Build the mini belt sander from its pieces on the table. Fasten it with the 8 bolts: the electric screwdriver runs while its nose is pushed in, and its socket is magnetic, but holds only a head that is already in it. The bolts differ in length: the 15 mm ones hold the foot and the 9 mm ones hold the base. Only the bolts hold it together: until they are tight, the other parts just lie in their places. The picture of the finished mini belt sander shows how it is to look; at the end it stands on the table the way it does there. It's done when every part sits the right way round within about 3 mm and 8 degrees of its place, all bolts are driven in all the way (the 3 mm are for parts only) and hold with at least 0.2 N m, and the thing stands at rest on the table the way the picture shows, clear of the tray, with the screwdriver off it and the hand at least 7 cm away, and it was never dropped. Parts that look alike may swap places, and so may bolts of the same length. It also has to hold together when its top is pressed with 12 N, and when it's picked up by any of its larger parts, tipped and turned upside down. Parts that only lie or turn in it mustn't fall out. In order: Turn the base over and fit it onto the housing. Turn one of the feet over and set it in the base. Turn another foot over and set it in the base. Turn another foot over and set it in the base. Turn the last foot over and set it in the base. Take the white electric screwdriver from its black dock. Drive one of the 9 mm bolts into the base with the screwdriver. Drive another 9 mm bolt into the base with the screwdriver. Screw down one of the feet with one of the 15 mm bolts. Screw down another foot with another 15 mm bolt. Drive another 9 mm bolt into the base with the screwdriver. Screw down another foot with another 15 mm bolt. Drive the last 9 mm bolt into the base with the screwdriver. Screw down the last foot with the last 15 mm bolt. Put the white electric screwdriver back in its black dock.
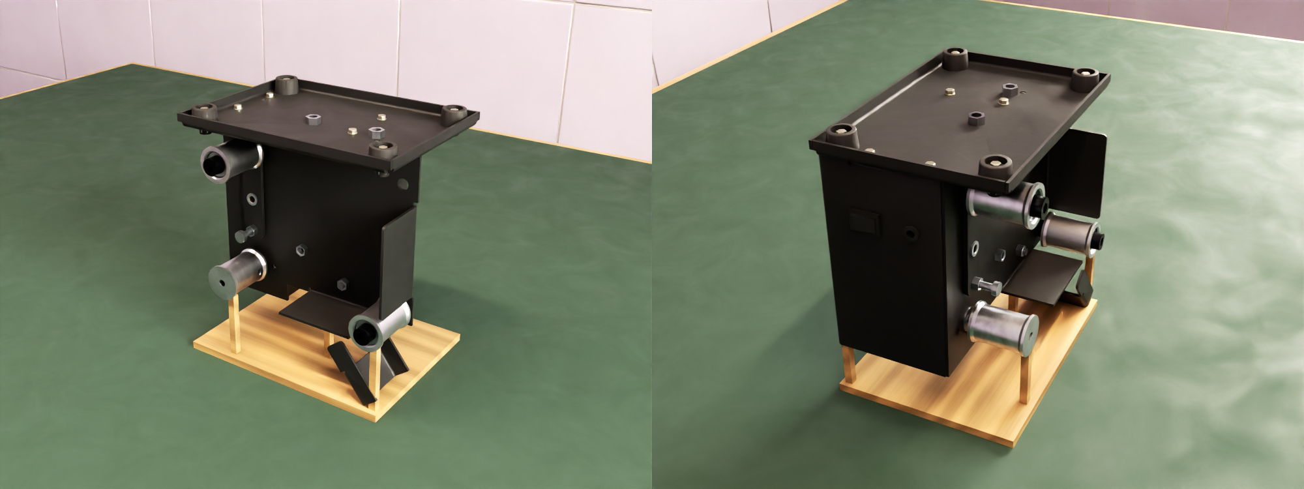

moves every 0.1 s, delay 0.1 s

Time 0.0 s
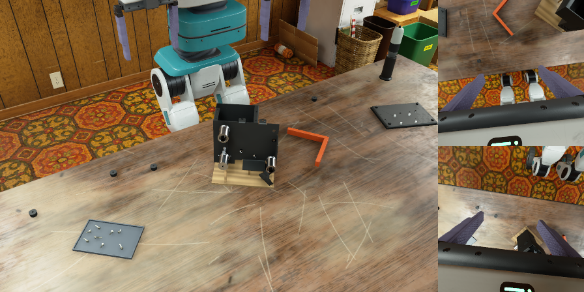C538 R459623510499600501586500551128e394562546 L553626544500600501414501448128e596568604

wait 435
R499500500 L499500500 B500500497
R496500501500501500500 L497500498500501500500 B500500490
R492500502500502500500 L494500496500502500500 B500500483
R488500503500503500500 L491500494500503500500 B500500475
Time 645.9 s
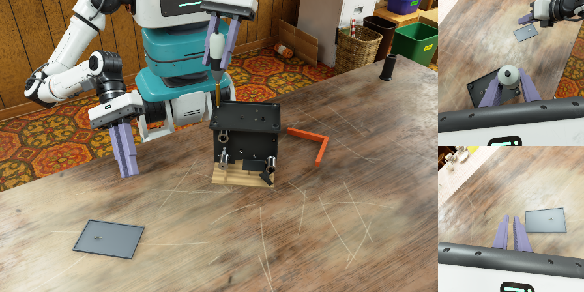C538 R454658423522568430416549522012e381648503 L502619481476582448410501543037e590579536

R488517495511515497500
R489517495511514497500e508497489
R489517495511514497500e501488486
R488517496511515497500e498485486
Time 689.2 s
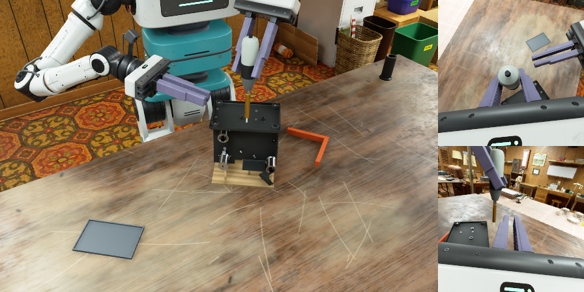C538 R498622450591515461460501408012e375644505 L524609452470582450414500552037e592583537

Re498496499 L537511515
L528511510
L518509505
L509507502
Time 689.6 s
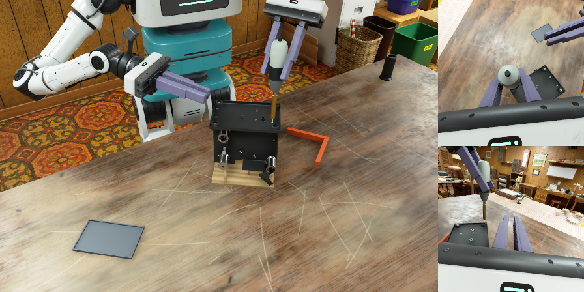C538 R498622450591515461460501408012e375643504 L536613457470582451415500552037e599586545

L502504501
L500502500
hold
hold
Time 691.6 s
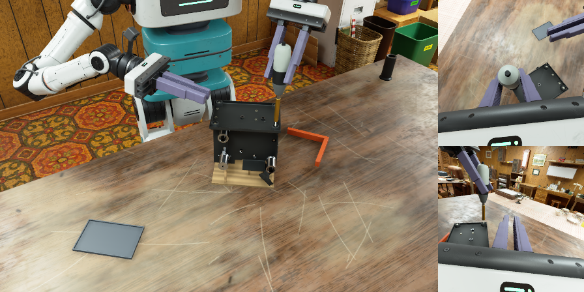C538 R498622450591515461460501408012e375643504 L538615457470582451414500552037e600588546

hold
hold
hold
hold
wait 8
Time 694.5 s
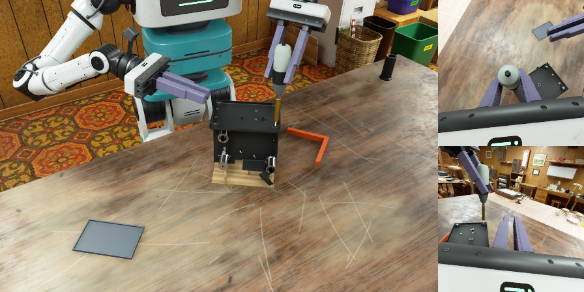C538 R498622450591515461460501408012e375643504 L538615457470582451414500552037e600588546

hold
hold
hold
hold
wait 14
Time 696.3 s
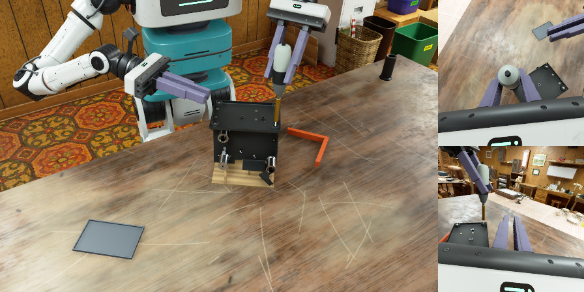C538 R498622450591515461460501408012e375643504 L538615457470582451414500552037e600588546

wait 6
L500499501
L500501501
L501502501
L501502501
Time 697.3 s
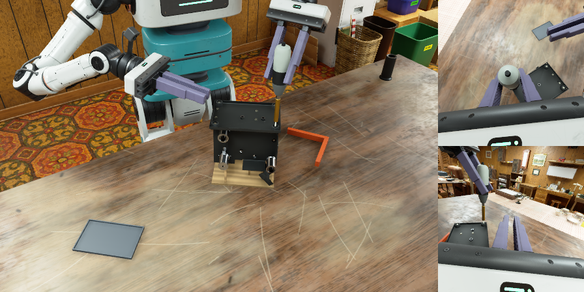C538 R498622450591515461460501408012e375643504 L538616457470582451414500552037e600588546

L500501501
hold
L500500500
L500500500
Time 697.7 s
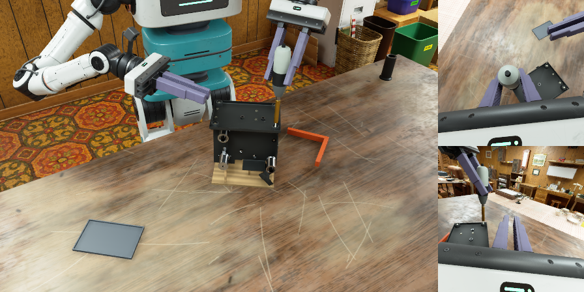C538 R498622450591515461460501408012e375643504 L538617457470582451414500552037e601588547

L500501500
hold
L500501501
hold
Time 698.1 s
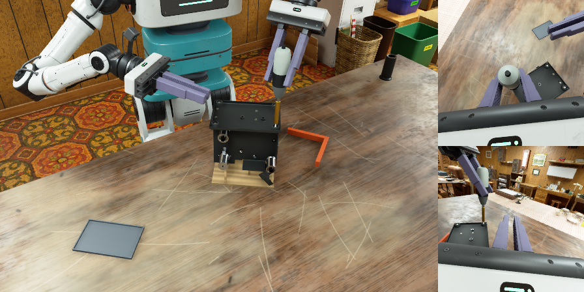C538 R498622450591515461460501408012e375643504 L538618457470582451414500552037e601589547

hold
hold
hold
hold
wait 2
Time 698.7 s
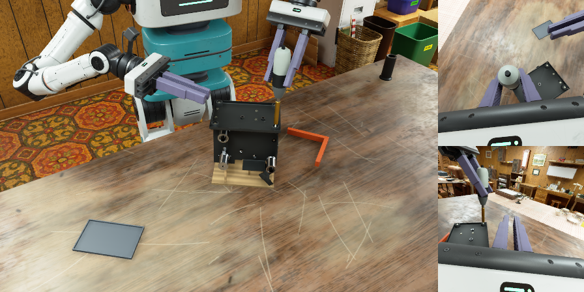C538 R498622450591515461460501408012e375643504 L538618457470582451414500552037e601589547

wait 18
L500499499
L499500499
L499501499
L499501500
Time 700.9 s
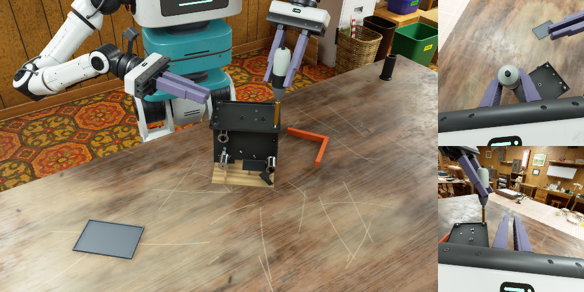C538 R498622450591515461460501408012e375643504 L538618457470582451414500552037e600589546

L500501501
L500501501
hold
L500500500
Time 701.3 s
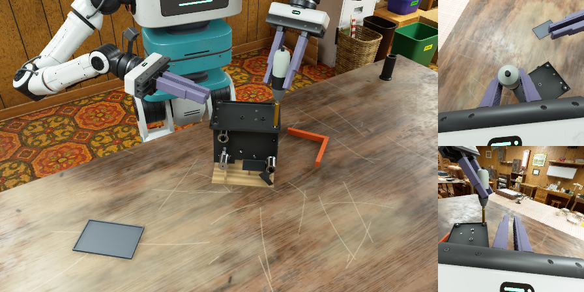C538 R498622450591515461460501408012e375643504 L538619457470582451414500552037e601589546

hold
hold
L500499499
L501499500
hold
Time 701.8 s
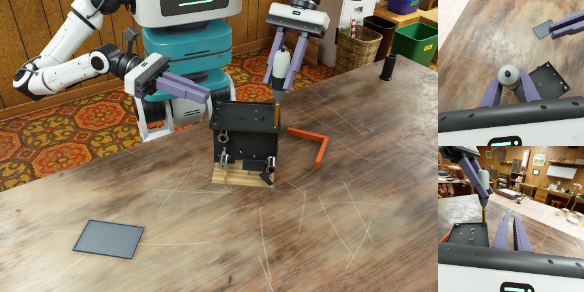C538 R498622450591515461460501408012e375643504 L538619456470582451414500552037e600589546

L501500501
L500500502
L499500502
L499500500
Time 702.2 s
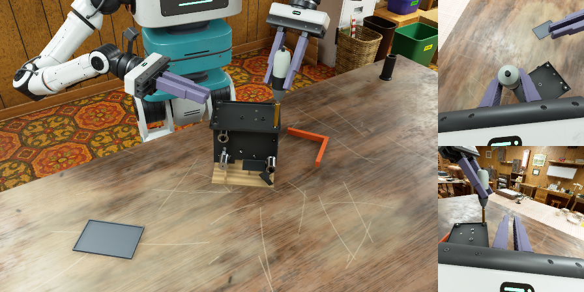C538 R498622450591515461460501408012e375643504 L538619457470581450414500552037e601590547

hold
hold
L500501500
hold
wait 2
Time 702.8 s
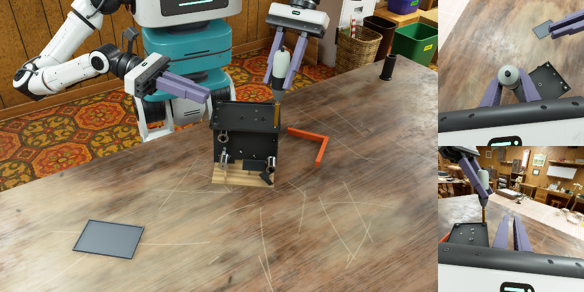C538 R498622450591515461460501408012e375643504 L538619457470582451414500552037e601589547

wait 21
L500502500
L500504500
L500505500
L500506500
hold
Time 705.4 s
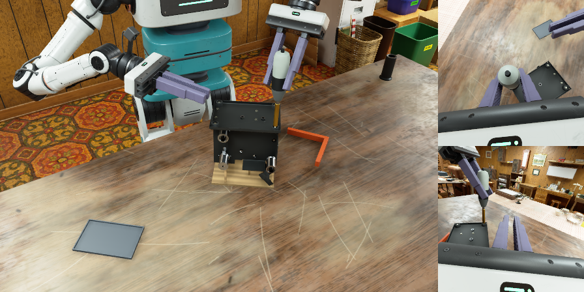C538 R498622450591515461460501408012e375643504 L538620457470582450414500552037e601590547

L500505499
hold
hold
hold
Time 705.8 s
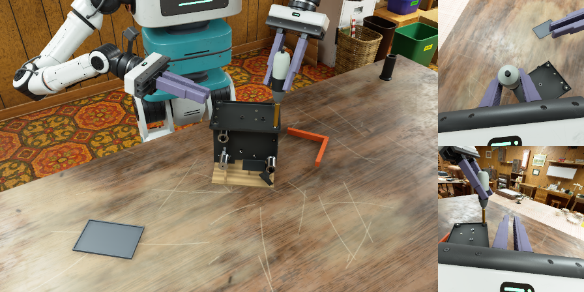C538 R498622450591515461460501408012e375643504 L538620457470582451414500552037e601590547

L500505500
hold
hold
hold
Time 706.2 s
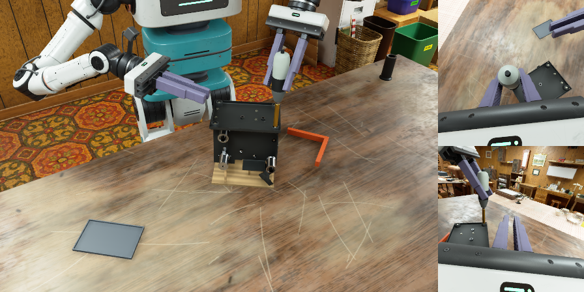C538 R498622450591515461460501408012e375643504 L538620457470582450414500552037e601590547

hold
L500505499
hold
hold
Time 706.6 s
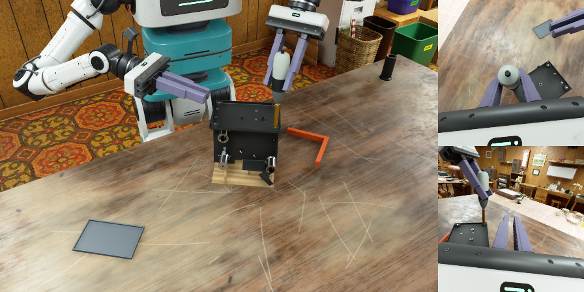C538 R498622450591515461460501408012e375643504 L538620457470582450414500552037e601590547

L500505500500500500500
hold
hold
L500505499
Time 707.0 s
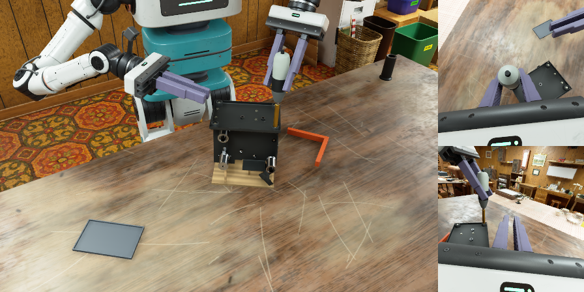C538 R498622450591515461460501408012e375643504 L538620457470581450414501552037e601590547

hold
hold
hold
hold
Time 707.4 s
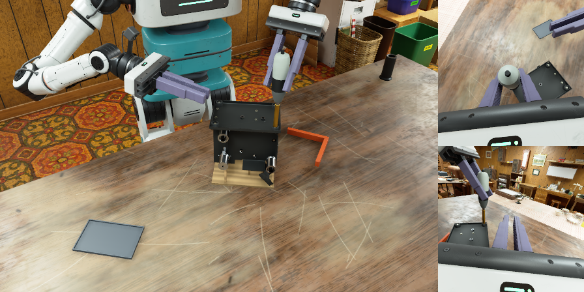C538 R498622450591515461460501408012e375643504 L538621457470582450414500552037e601590547

hold
hold
L500505500
hold
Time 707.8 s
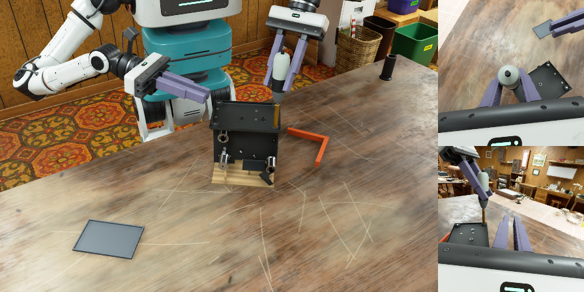C538 R498622450591515461460501408012e375643504 L538621457470582450414500552037e601590547

hold
hold
L500505499
hold
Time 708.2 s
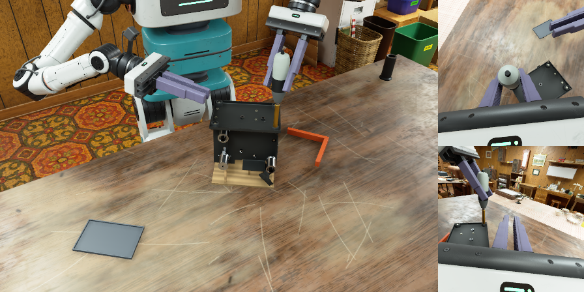C538 R498622450591515461460501408012e375643504 L538621457470581450414500552037e601591547

hold
hold
hold
hold
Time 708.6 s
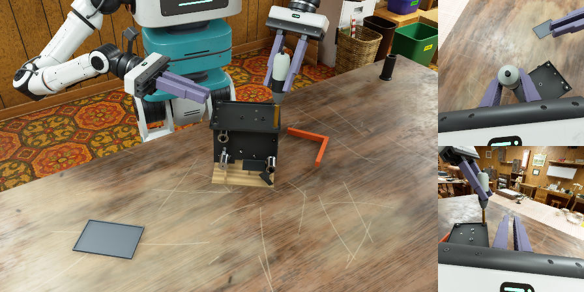C538 R498622450591515461460501408012e375643504 L538621457470582450414500552037e601591547

hold
L500505499
hold
L500505499
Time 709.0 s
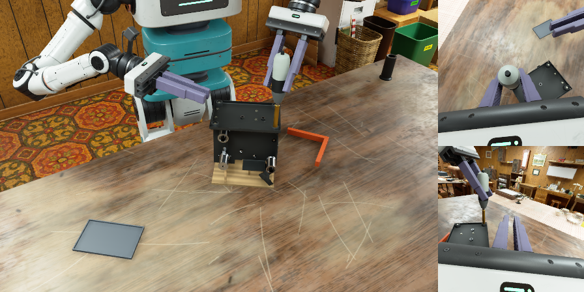C538 R498622450591515461460501408012e375643504 L538621457470582450414500552037e601591547

hold
L500505499
hold
L500505500
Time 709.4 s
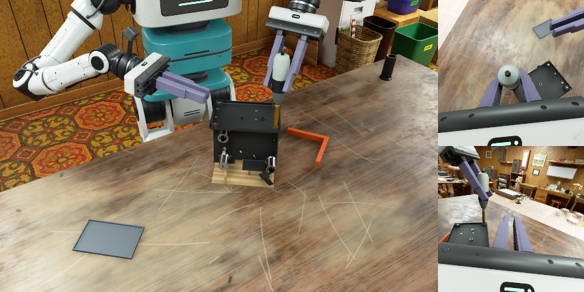C538 R498622450591515461460501408012e375643504 L538621457470582450414500552037e601591547

hold
hold
L500505499
hold
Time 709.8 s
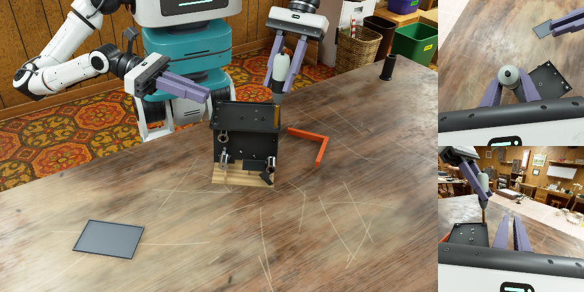C538 R498622450591515461460501408012e375643504 L538621457470581450414500552037e601591547

hold
hold
hold
hold
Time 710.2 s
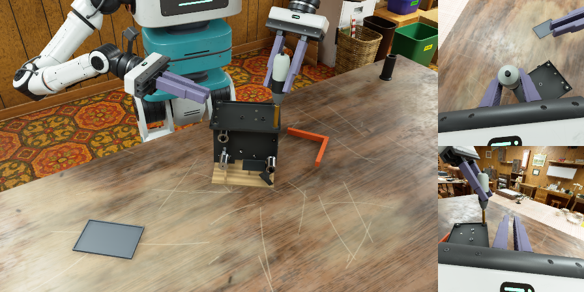C538 R498622450591515461460501408012e375643504 L538621457470582450414500552037e601591547

hold
hold
hold
L500504499
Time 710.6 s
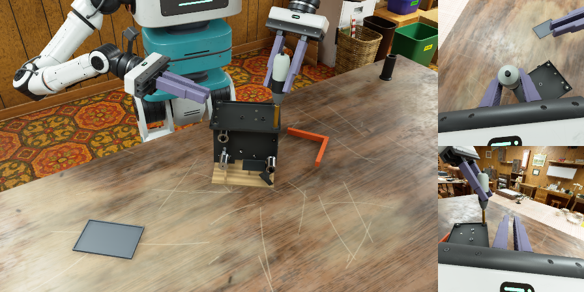C538 R498622450591515461460501408012e375643504 L538621457470582450414500552037e601591547

L500502499
L500498499
L500494500
L500491500
L500485500
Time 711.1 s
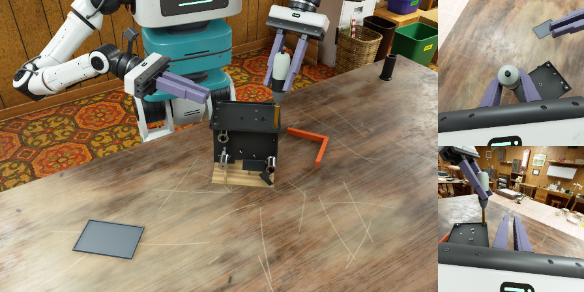C538 R498622450591515461460501408012e375643504 L538621457470582451414500552037e601590547

L500484501
L500493501
hold
hold
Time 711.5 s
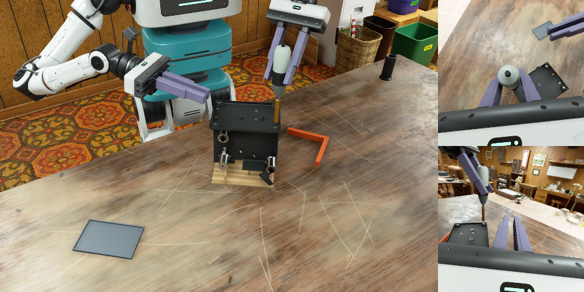C538 R498622450591515461460501408012e375643504 L538616457470582451414500552037e600589546

hold
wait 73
L500498501
L502496503500499500500
L508495509500498500500
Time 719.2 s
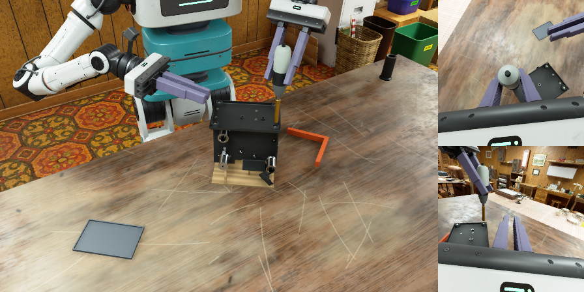C538 R498622450591515461460501408012e375643504 L538616457470582451414500552037e600589546

L514496515500498500500
L520497523500496500500e514499526
L526499529500495500500
L531501534500494500500
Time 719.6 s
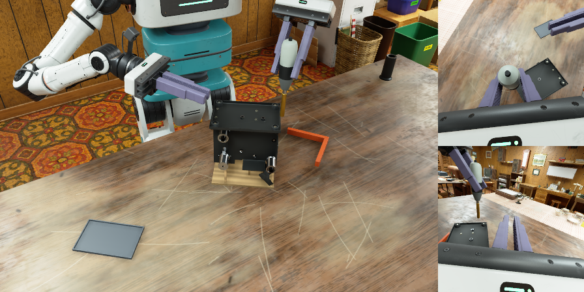C538 R498622450591515461460501408012e375643504 L544615463473582449412500548037e604588553

L534504538501493500500
L535506539501493500500
L535506538501494500500e511505552
L535506538501494500500
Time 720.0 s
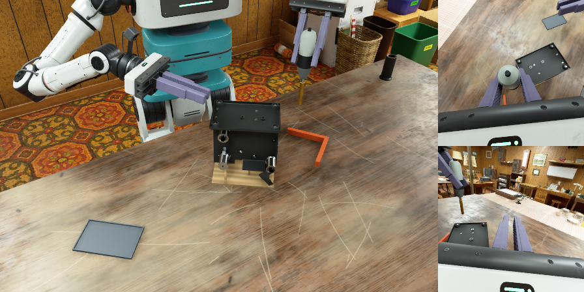C538 R498622450591515461460501408012e375643504 L560617481478581446407501538037e612592579

L535506539501493500500
L535505539501493500500
L535504538500493500500
L535506538500493500500
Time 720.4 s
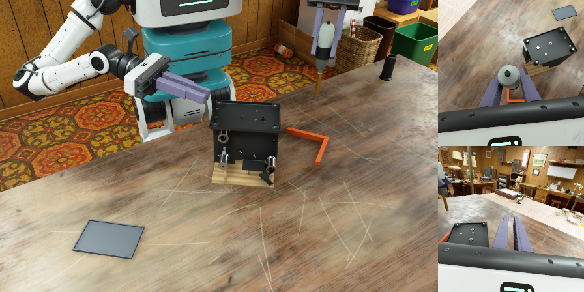C538 R498622450591515461460501408012e375643504 L575620498484581444404500528037e612594604

L535506538501493500500
L534505538501493500500
L534505538501493500500e479505545
Re500500500 L535506539500493500500
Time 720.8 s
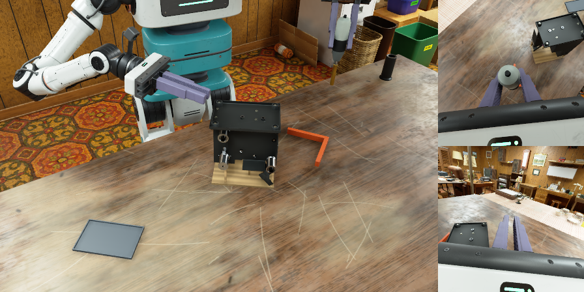C538 R498622450591515461460501408012e375643504 L591622515490581443402500517037e603596626

L537507539500493500500e475506539
L536506539501493499500
L534506539501493499500
L534505538501493500500
